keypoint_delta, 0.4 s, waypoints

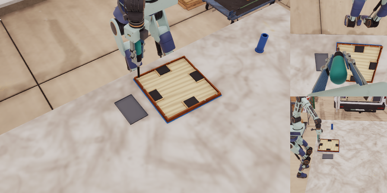R -45 922 984, 0 100 1, 65 0 76, 35. Base. Camera 1099, -1 78 63, 100 1 0

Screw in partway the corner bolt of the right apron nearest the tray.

R494503497524501524471501476 B500500500
